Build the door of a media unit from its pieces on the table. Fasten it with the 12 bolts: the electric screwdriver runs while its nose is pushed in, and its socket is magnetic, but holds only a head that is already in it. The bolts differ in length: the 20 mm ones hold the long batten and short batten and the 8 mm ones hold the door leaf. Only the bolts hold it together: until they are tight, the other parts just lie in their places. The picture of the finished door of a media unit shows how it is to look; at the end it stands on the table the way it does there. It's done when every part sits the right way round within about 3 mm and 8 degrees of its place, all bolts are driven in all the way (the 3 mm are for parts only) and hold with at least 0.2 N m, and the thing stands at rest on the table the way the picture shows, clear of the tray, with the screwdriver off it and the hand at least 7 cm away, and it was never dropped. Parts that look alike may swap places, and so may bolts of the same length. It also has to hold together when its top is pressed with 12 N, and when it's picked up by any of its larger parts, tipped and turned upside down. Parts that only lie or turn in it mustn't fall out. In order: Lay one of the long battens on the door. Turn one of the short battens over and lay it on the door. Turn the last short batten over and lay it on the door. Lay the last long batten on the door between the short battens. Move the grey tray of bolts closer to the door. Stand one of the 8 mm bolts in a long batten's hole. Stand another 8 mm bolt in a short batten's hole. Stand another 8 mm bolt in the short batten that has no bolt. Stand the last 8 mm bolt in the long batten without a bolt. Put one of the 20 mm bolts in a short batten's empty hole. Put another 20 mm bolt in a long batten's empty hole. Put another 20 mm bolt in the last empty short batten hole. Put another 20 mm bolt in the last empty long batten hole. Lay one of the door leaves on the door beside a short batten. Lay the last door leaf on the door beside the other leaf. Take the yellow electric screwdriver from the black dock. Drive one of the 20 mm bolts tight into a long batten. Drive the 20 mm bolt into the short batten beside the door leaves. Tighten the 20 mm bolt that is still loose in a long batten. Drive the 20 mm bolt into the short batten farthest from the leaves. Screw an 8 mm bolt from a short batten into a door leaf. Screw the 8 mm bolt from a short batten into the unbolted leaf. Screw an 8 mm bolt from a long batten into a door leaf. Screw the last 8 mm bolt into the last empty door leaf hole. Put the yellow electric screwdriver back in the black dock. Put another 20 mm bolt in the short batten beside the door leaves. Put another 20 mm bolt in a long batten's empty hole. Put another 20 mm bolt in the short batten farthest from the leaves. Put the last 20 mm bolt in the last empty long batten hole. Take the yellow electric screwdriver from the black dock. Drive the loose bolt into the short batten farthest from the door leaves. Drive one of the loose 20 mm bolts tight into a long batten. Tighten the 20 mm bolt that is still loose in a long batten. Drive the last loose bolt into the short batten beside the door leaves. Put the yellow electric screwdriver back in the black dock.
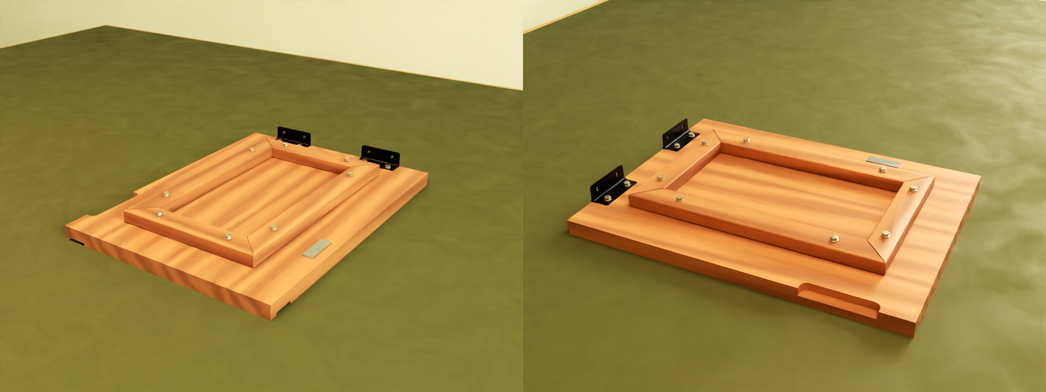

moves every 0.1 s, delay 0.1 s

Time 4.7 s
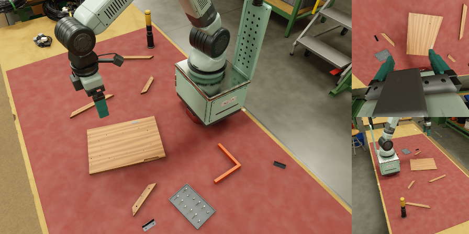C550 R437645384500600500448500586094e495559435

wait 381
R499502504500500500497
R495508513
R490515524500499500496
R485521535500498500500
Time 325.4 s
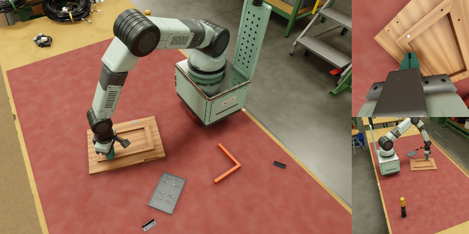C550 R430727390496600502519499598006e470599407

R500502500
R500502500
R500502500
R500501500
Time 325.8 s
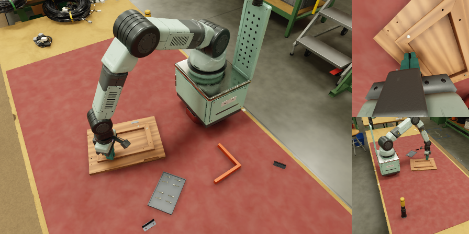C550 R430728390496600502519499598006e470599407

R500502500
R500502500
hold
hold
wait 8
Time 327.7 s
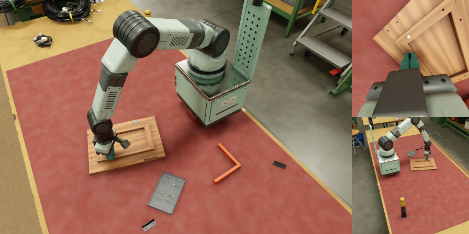C550 R430728390496600502519499598006e470599407

hold
hold
hold
hold
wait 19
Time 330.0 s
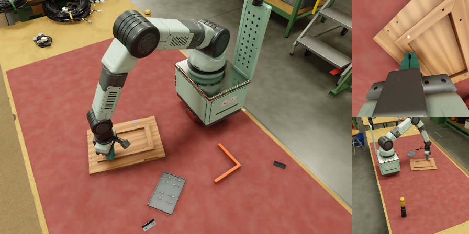C550 R430728390496600502519499598006e470599407

hold
hold
hold
hold
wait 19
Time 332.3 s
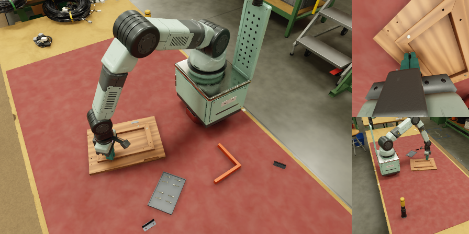C550 R430728390496600502519499598006e470599407

R500501500
R500500500
R500500500500500501514
R500500500500500500508
R500500500500500500500
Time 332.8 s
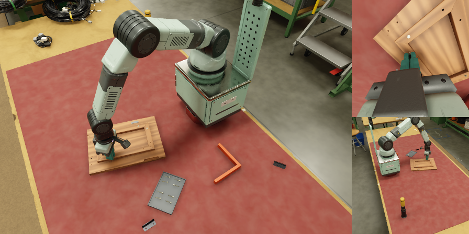C550 R430728390496600502519499598017e470599407

hold
hold
R503496499499500498500
R508491497499500496500
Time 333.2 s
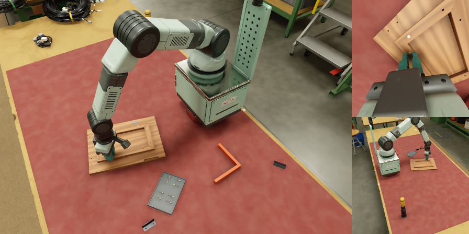C550 R430728390496600502519499598014e470599407

R521488492497501488500
R536488485495503478500
R546489480494504472500
R550489476492504469500
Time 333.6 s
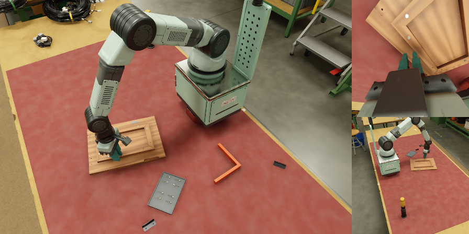C550 R443722385522597496522499598014e466597413

R552491474491504467500
R551494474491504467500
R551497473490504467500
R549500475489504468503
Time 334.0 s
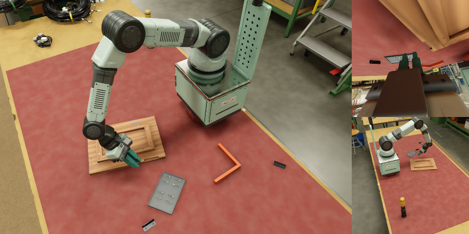C550 R464720374563576482527500596014e456607419

R543504479490504470500
R537508483492504474500
R526513488494503482496
R514516493496501491500
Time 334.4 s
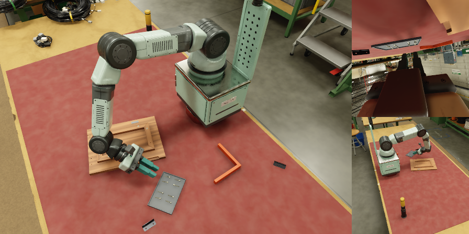C550 R480723367584547472532500595017e449625421

R505513498
R502508500500500499500
hold
hold
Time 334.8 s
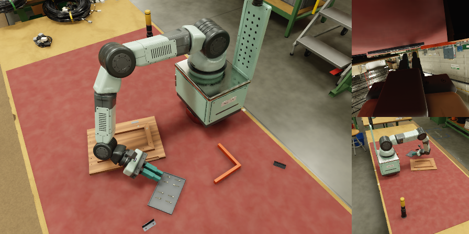C550 R481727366585544471532500595013e449630420

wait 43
R501500499
R509500496
R519500493
R526501490
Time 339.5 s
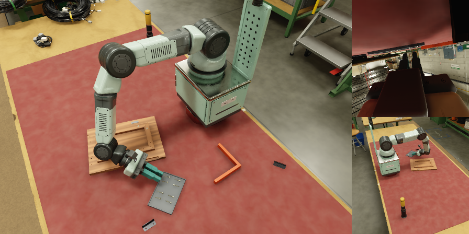C550 R483727365585545471532500595013e450630419

R529503489
R526505490
R519506493500501500500
R512506496
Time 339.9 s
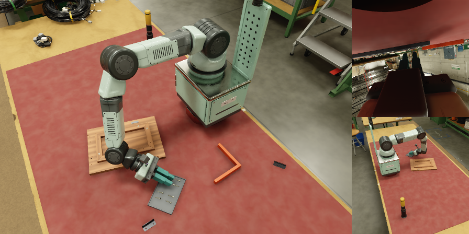C550 R494728361585544471532500595013e452630416

R505507498
hold
R500502500
hold
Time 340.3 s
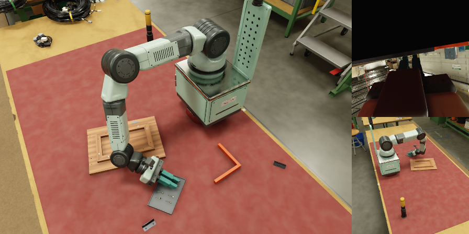C550 R496730361585544471533500595013e452632415

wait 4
R499500500
R499501500
hold
R500501500
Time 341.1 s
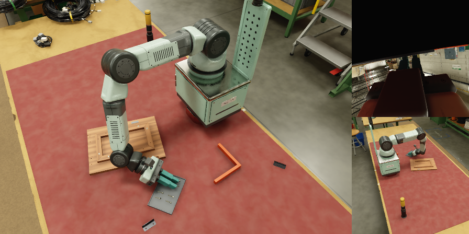C550 R496731361585544471533500595013e452632415

R500501500
R500502500
R500502500500500500487
hold
R500501501
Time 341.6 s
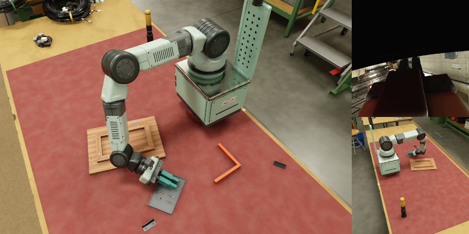C550 R496731360585544471533500595006e452633415

hold
hold
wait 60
R501493501
R500482501
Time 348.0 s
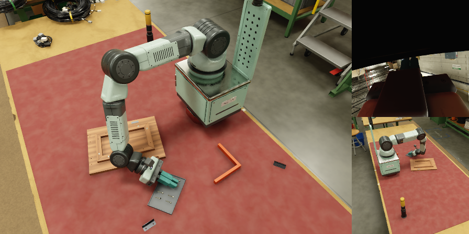C550 R496730361585544471533500595006e452632415

R497473502500500502500
R492471505501500504500
R481475511503501508500
R469481518506503514500
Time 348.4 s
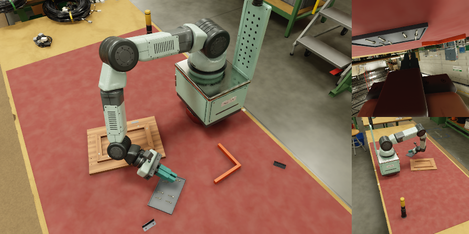C550 R492719363581550471533501594006e453618418

R460487525508504519500
R454490530509504522500
R451491532509504522500
R450493531510504522500
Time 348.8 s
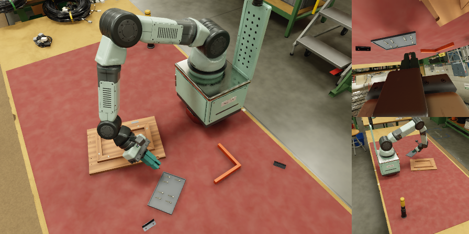C550 R477715373564571473538501592006e456603422

R448495530511504522500
R451497528511504522500
R452499529511504522500
R451502531511504522500
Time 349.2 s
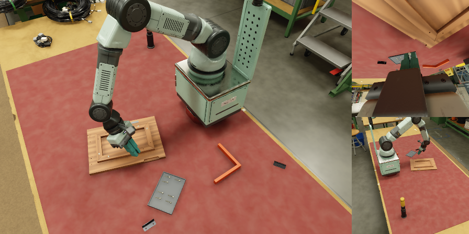C550 R456712385537591481544500590006e464590423

R451505532512504522500
R449508532513504522500
R449509531513504521500
R447510532513504521500
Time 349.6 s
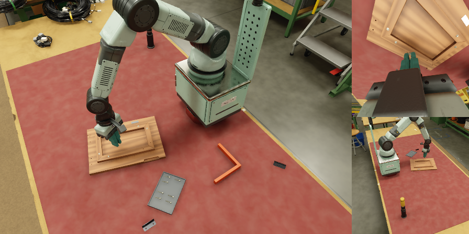C550 R432715400503600498550500587006e471587417

R450510531513504521500
R452509531513504520500
R465511523510503515500
R480513513506502509500
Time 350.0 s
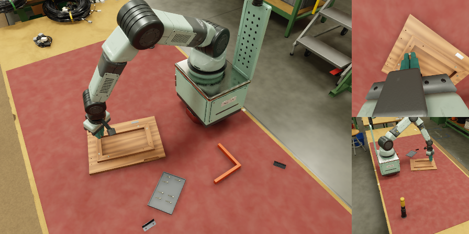C550 R413718412478596515555500584006e473595406

R492512506
R498506502501500502500
hold
hold
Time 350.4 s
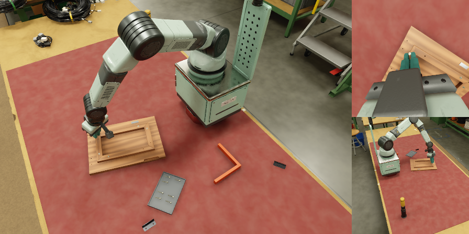C550 R411721413473595517555500583006e474599404

hold
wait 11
R502501499
R505502498
R507503496
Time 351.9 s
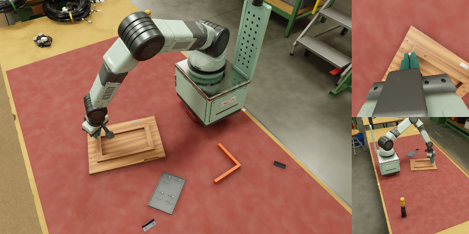C550 R411721413474595517555500583006e474599404

R508504496
R506503496
hold
R501500499
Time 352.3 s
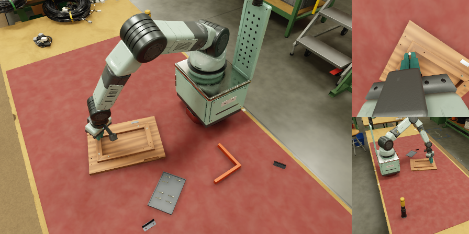C550 R414723412474595517555500583006e475600402

hold
hold
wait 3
R499501500500500499500
R498501500499500499500
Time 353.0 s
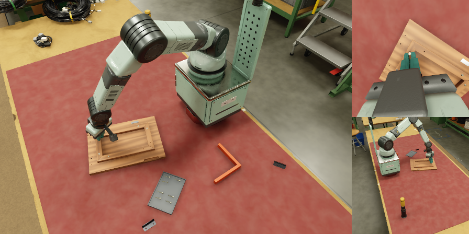C550 R414723412474595517555500583006e475600402

R499502500499500499500
hold
R500502500
hold
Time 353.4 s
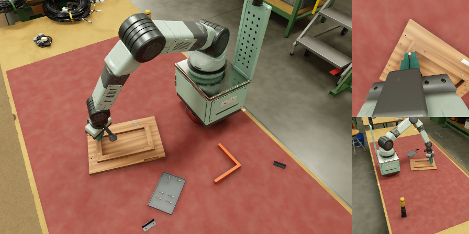C550 R414724412475595516555500583006e474600403

R500501500
R500501500
R500502500
hold
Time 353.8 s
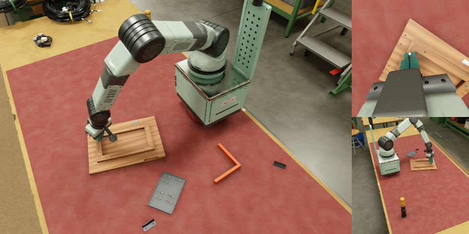C550 R414724412475595516555500583006e474600403

R500501500
R500501500
R500502500
hold
R500502500
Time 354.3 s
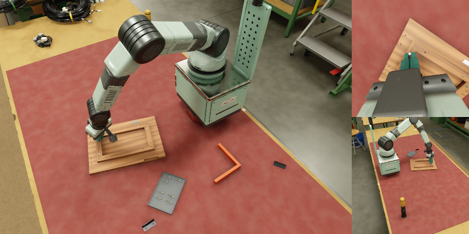C550 R414725411475595516555500583006e474601403

hold
R500502500
hold
hold
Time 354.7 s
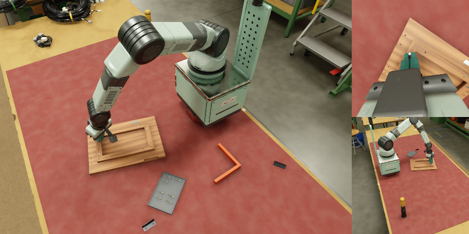C550 R414726411475595516555500583006e473601403

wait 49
R500500500500500500514
R500500500500500500508
hold
hold
